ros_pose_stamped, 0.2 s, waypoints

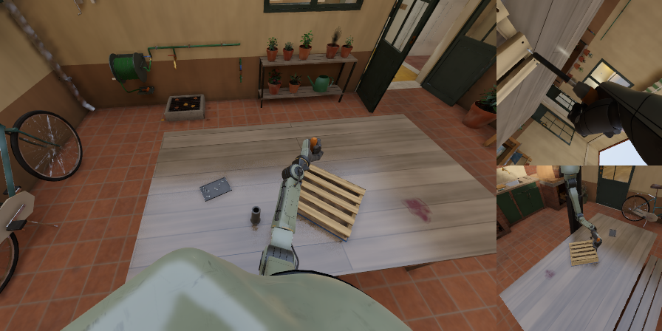R 774 307 213, 90 -43 -2, 42 90 -5, 0, tips 44 76 123, 27 49 78, 8 48 78, -13 45 71. Base. Head 50 50. Camera 80 59 845, 41 49 -77, 76 -64 0
pose: {position: {x: 0.7739, y: 0.3071, z: 0.2128}, orientation: {x: 0.138, y: 0.700, z: -0.170, w: 0.680}}
gripper: {position: 0.0000}
thumb: {thumb_x: 0.0438, thumb_y: 0.0756, thumb_z: 0.1229}
index: {index_x: 0.0270, index_y: 0.0487, index_z: 0.0780}
middle: {middle_x: 0.0075, middle_y: 0.0478, middle_z: 0.0775}
ring: {ring_x: -0.0134, ring_y: 0.0451, ring_z: 0.0706}
base: {forward: 0.0000, left: 0.0000, turn_left: 0.000}
head: {pan: 0.871, tilt: 0.872}

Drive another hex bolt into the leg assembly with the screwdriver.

pose: {position: {x: 0.7733, y: 0.3043, z: 0.2139}, orientation: {x: 0.136, y: 0.700, z: -0.172, w: 0.679}}
thumb: {thumb_x: 0.0428, thumb_y: 0.0777, thumb_z: 0.1215}
index: {index_x: 0.0270, index_y: 0.0557, index_z: 0.0710}
middle: {middle_x: 0.0065, middle_y: 0.0558, middle_z: 0.0725}
ring: {ring_x: -0.0132, ring_y: 0.0483, ring_z: 0.0669}
head: {pan: 0.868, tilt: 0.873}
